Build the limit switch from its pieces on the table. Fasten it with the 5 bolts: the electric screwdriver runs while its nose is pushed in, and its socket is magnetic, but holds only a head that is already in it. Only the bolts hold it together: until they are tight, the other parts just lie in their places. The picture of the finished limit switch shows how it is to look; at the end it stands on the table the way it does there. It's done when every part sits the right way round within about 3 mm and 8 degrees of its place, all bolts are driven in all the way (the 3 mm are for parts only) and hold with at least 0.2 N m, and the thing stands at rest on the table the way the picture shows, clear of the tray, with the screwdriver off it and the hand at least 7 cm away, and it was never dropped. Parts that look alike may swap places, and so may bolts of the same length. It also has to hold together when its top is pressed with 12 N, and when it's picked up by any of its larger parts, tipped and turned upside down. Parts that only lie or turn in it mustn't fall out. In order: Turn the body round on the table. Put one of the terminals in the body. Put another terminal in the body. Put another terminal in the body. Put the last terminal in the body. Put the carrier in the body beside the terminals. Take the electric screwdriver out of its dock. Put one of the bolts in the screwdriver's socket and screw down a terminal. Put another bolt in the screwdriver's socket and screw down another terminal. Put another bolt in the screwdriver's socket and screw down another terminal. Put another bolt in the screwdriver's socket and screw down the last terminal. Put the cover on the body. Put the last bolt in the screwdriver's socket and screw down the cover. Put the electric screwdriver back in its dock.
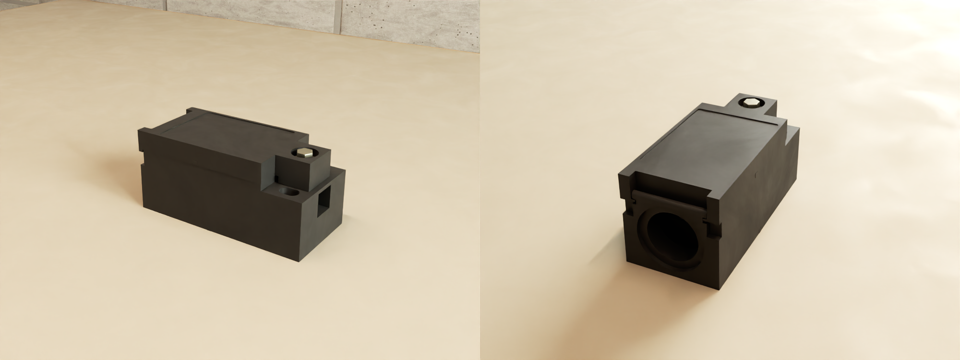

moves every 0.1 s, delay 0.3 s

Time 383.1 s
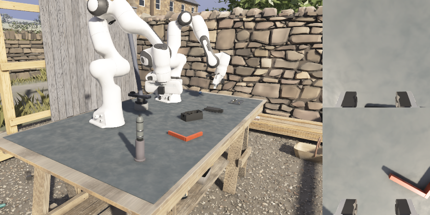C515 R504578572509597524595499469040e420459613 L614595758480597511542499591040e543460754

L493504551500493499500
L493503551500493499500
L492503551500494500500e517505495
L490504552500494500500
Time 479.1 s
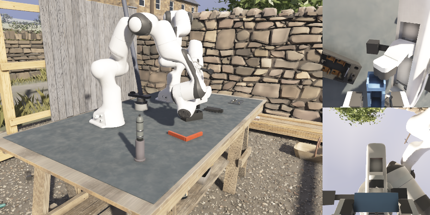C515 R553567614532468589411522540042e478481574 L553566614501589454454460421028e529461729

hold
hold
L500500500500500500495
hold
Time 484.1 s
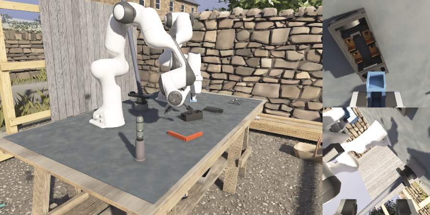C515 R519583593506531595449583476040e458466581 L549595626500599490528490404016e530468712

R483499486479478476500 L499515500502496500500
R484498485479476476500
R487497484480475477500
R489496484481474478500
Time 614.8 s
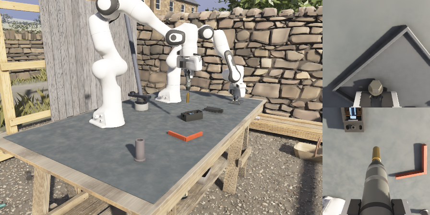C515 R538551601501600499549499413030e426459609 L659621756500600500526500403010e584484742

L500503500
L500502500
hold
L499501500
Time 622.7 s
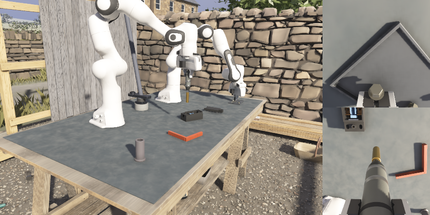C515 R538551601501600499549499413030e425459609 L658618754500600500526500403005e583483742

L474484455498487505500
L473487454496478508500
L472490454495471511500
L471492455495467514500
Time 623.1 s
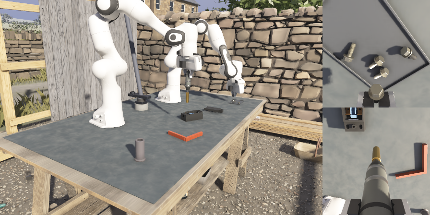C515 R538551601501600499549499413030e425459609 L649610739498600499533500406005e573475737

L471493455496466515500
L471493455498466516500
L471492455499466517500
L471492455500466518500
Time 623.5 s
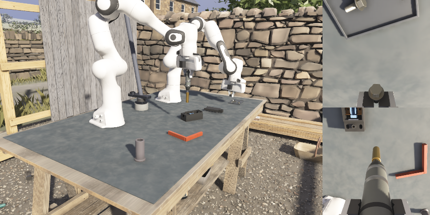C515 R538551601501600499549499413030e425459609 L637606720485598490569503427005e565471734

L472492456501467519500
L471494456502468520500
L470493456503468521500
L470494457505469522500
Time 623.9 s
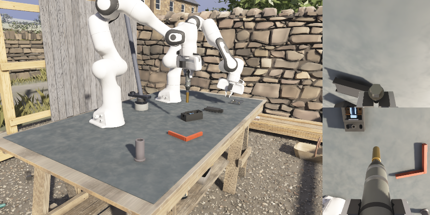C515 R538551601501600499549499413030e425459609 L625603702470593479592523469005e561469732

L471495457506470523500
L471496458507471524500e500505486
L470496457508472525500
L471495457510473526500
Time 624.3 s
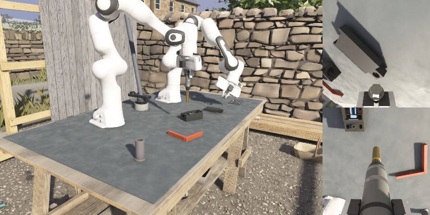C515 R538551601501600499549499413030e425459609 L613600684456584468585550513005e560469729

R501499500 L472495457511474526500
R504496501 L471494456512476527500
R508492503 L470494455513477528500
R516486507 L471494455514479528500
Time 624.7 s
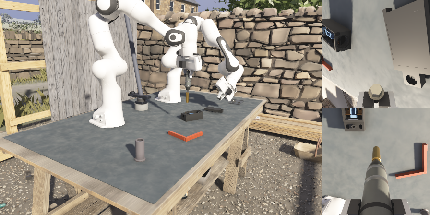C515 R538551601501600499549499413030e425459609 L600598667443570458550571551005e560471723

R523482510 L472494455514480529500
R529481513 L472495454515481530500
R532483514501501500500 L471496453516482530500
R533485515 L470495453516484530500
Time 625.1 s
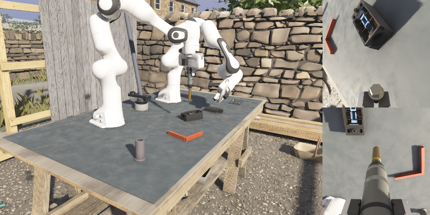C515 R542547603501600499549499413030e428459609 L588596649433555450501568574005e560474718

R533487516 L469494454517486531500
R531491517 L472493457517488530500
R528496517 L475493461515490528500
R521500513 L482494470511492522500
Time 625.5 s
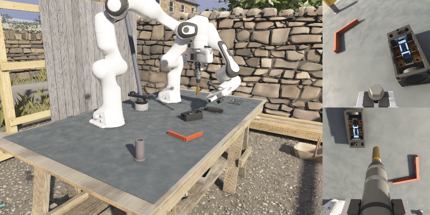C515 R555540609501600500549500413030e438459605 L576593630426537444458539582005e562479711

R514502508 L488496480508495515500
R507501504 L495498490504497508500
R502500501500500500500
R500499500
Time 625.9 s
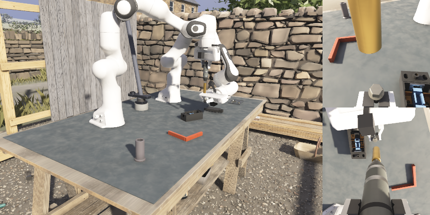C515 R566539615500600500548500413030e449461601 L567591615422522441440503580005e563484705

hold
L500500500
hold
hold
hold
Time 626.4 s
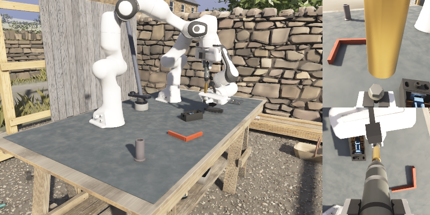C515 R567539616501600500549500413030e451462601 L566590614422519440439499579005e564485704

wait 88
R500500500
R499502501
R498505501
R498509500499500500500
R500512498
R500513497
R499511497
R499507498
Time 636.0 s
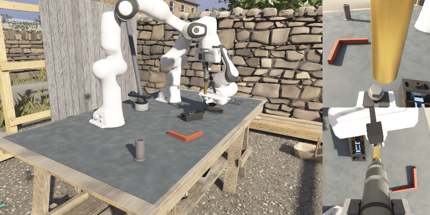C515 R566542616501600499548499413030e451462601 L566590614422519440439499579005e564485704

R500504499
hold
hold
hold
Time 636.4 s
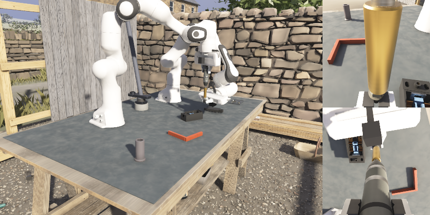C515 R566547615500600499549499413030e452462600 L566590614422519440439499579005e564485704

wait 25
R500500499
R500501499
R499502499
R499502500
R500503500
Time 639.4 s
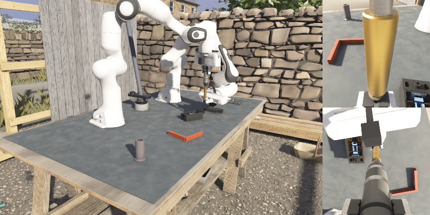C515 R566547615501600499549499413030e452462600 L566590614422519440439499579005e564485704

R500505500
R499506500
R499506500
R499506500
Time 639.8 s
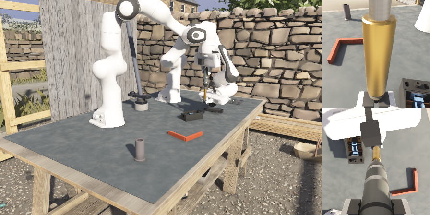C515 R566548614501600499548499413030e452462600 L566591614423519440438499579005e564485704

R499506500
R498505500
hold
hold
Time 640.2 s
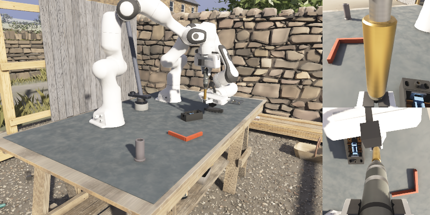C515 R566550614501600499549499413030e453462600 L566591614422519440439499579004e564485704

hold
hold
hold
hold
hold
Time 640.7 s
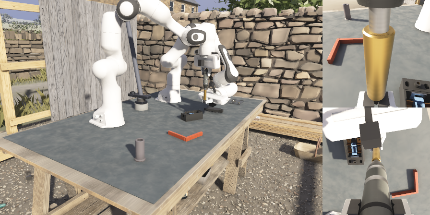C515 R566550614501600499548498413030e452462600 L566591614422519440439499579004e564485704

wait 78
R499502500 L500499500500500500519
R499501500 L499499499
R498500500 L498500498
R499500501
R500499500 L498500500
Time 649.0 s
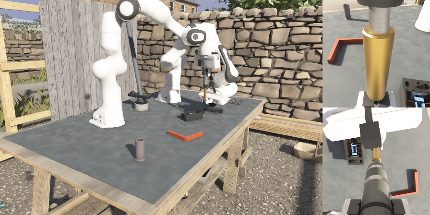C515 R566550614501600499548499413030e452462600 L566591614423520440439499579005e564485704

R500495500
R499491500 L501500501
R498488500 L504500503
R495489501 L509499507
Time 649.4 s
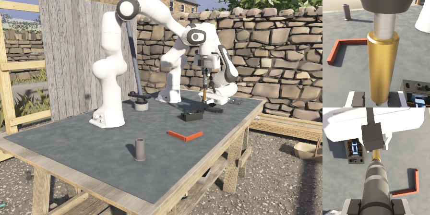C515 R565550615500600499549499413030e452462600 L565590613422519440439499579024e564485704

R490497506 L514499511e501499502
R485510512 L517501517501501499540
R484524520 L517507524502502496540
R486534523 L515514531504504493540
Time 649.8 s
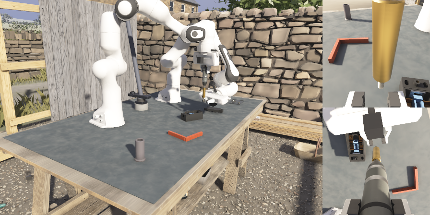C515 R564546615501600499548499413030e450461601 L568590615423519440439499579024e564485704

R490538522 L507523536505506491540
R494536516500500499500 L498530536506507489528
R497528510 L490536530507507489500
R498518505 L485533521506507491500
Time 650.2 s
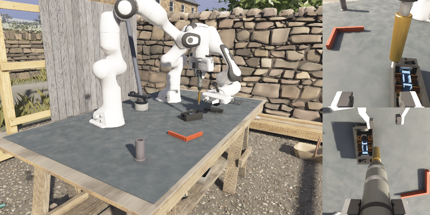C515 R558559624501600499548499412030e450461602 L574595628422529445443500582062e565484707

L485525511504505494500
R500501501 L490514504
L495506500501501498500
hold
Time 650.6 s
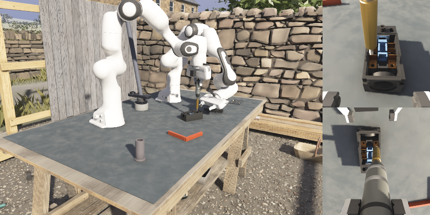C515 R557567627501600499548498413030e453462602 L570607637422541454449501586076e564484705

hold
hold
hold
hold
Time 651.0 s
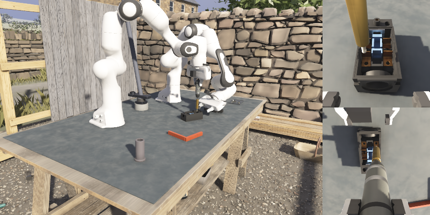C515 R557567627502600499548498413030e453462602 L568610637422544455451501587076e563485704

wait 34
L499500500
L497500499
L495502497
L491505495
L488509495501500501500
L486509494
L488508494
